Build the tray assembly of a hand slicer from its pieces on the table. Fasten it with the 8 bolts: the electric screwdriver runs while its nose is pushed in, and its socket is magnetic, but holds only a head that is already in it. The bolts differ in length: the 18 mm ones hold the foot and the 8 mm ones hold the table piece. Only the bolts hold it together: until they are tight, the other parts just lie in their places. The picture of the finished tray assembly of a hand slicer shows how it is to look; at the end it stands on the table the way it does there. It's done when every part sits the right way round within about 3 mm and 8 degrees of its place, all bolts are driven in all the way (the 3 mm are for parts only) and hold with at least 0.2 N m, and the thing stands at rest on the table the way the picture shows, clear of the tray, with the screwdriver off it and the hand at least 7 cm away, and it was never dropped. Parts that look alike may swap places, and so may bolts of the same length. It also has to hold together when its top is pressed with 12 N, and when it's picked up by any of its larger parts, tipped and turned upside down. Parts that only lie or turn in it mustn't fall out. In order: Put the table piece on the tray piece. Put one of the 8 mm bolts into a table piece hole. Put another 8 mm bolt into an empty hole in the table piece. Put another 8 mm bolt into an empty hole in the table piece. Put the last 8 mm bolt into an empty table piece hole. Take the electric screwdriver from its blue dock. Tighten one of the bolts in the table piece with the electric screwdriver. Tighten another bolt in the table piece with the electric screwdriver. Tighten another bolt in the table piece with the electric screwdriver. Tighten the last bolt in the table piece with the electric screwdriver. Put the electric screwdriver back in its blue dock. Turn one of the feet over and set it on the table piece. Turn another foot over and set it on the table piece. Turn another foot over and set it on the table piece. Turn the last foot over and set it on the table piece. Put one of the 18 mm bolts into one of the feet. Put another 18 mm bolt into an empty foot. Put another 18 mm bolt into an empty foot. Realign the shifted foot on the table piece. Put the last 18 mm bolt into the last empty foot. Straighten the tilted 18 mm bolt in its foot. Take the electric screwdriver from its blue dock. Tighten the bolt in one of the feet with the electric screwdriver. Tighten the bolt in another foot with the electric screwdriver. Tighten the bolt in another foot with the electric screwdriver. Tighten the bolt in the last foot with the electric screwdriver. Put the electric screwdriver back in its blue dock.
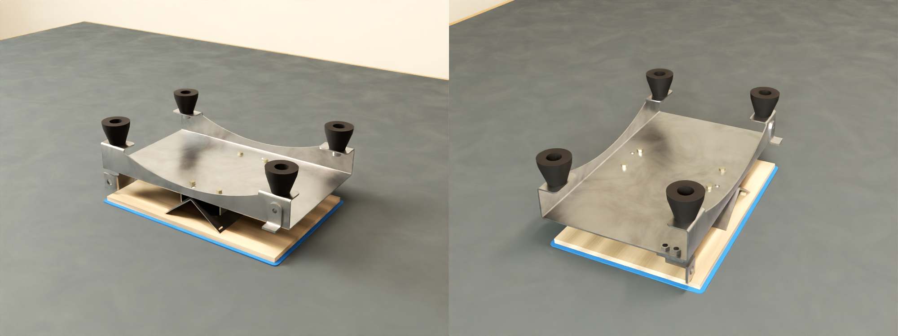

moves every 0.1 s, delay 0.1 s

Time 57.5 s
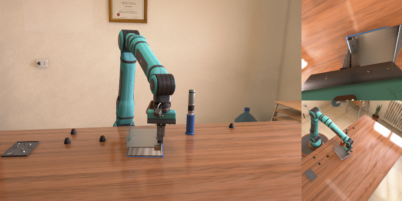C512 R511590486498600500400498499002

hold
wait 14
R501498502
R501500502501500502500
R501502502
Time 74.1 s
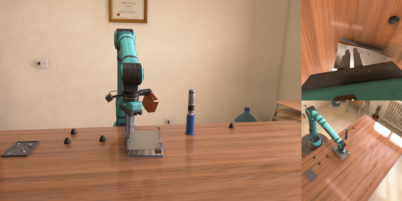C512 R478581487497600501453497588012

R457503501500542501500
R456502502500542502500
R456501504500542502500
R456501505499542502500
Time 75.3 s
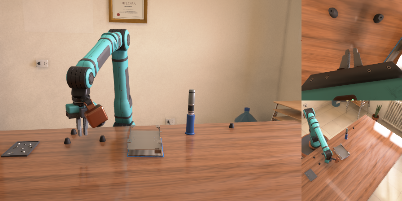C512 R430585488499600506588498547012

R457501505501542501500
R457500505501542501500
R456500505501542501500
R456501504501542501500
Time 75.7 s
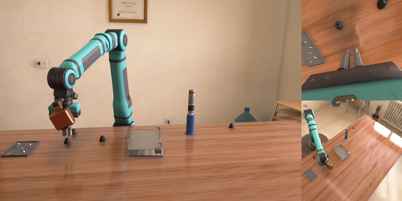C512 R415586489502600508600498497012

R455502503501542501500
R455502503501542501500
R455501503501541501500
R455502503501541500500
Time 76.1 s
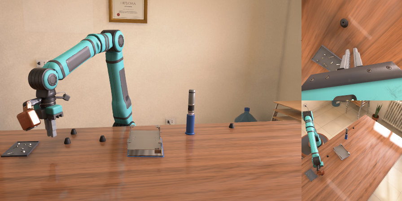C512 R399587490505600507585499448012

R455502502501541500500
R455503501500542500500
R456503500500542500500
R458504501500541500500
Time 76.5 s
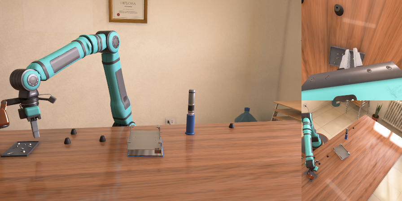C512 R385588490508600505554500416012

R461505502501539500500
R468512502501531500500
R477519502500523500500
R487521501500513500500
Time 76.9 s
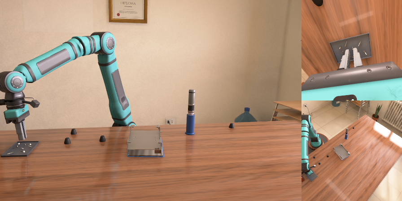C512 R370591489510599501506501400012

R495516501
R499509500
hold
hold
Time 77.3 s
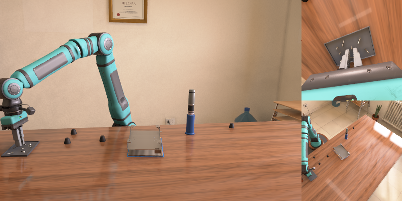C512 R368597489510599501498501400012

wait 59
R500501502500501500500
R499503502500503500500
R499505502500504500500
R499506501499504500500
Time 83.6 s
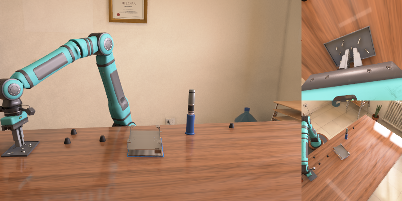C512 R368597489510599500498501400012

R500505501499503500500
R500505501500502500500
R500503501
R500503501
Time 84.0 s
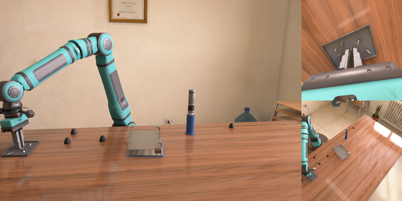C512 R367600489510599499493500400012

hold
R500500501500500500488
hold
hold
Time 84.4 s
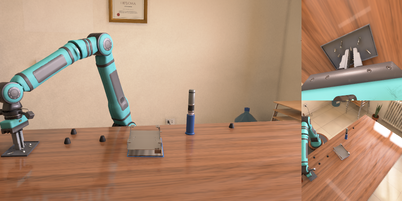C512 R367601489510599500493501400012

hold
hold
hold
hold
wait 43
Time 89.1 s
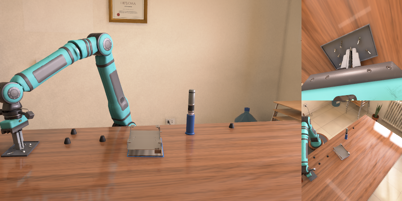C512 R367601489510599500493501400006

hold
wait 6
R500497501
R499492501
R501483502499500501500
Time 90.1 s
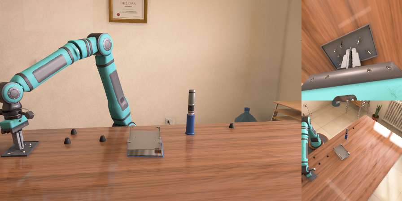C512 R367601489510599500493501400006

R505471502499499502500
R515465503500498505500
R531469504501496509500
R545478505501494514500
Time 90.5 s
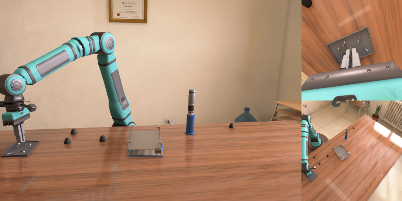C512 R370592490507600500494500400006

R555487505501492517500
R557492506500491518500
R558495506500491518500
R557496507499491518500
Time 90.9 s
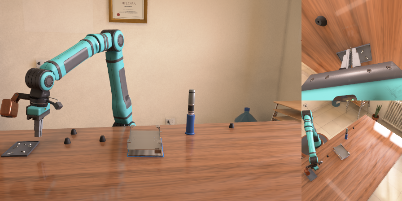C512 R388587491486599500503501400006

R559497508499492518500
R560497508498492518500
R562497507498491518500
R562496506497491517500
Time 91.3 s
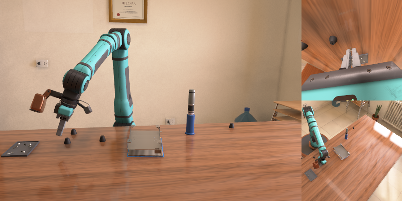C512 R406587494467594497512501401006

R561495505497491517500
R560493504496492517500
R562493504496491518500
R563494505496491517500
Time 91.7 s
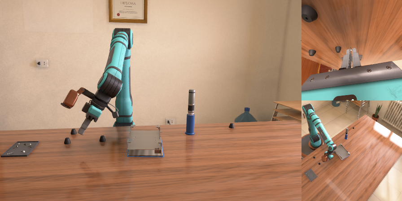C512 R430585496445583487524501403006

R564495507495491517500
R562495507494492517500
R562495506494492517500
R561493504494491517500
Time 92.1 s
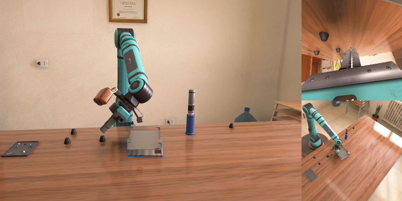C512 R450583497432570477533500406006

R561493503494491516500
R558493503493492516500
R551497503494493513500
R540502503495495511500
